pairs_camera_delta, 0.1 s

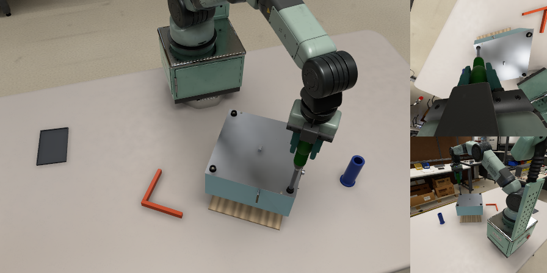R 220 27 881, 0 62 79, -93 -30 23, 34. Camera 1085, 0 -62 -78

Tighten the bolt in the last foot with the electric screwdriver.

position x=+0 y=+1 z=+2 rotation rx=-0.1 ry=+0.1 rz=+0.0 grip=-34
